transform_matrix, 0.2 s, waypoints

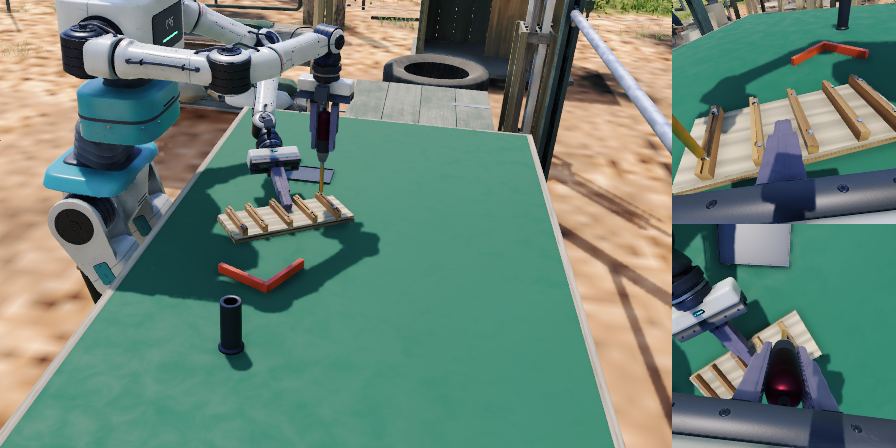R 524 -5 930, 1 1 -100, 99 -11 1, 33. L 450 -72 791, 41 -80 -45, -89 -45 0, 0. Base. Camera 729 -1654 1598, -9 88 -47, 99 13 6
right matrix: 0.111 0.994 0.006 0.524 0.994 -0.111 0.007 -0.005 0.007 0.005 -1.000 0.930; gripper: 0.033
left matrix: 0.201 -0.891 0.407 0.450 -0.402 -0.454 -0.795 -0.072 0.893 -0.003 -0.450 0.791; gripper: 0.000
base: 0.000 0.000 0.000

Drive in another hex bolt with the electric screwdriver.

right matrix: 0.111 0.994 0.002 0.524 0.994 -0.111 0.007 -0.006 0.007 0.001 -1.000 0.925; gripper: 0.000
left matrix: 0.217 -0.890 0.401 0.449 -0.419 -0.456 -0.785 -0.070 0.882 0.002 -0.472 0.780
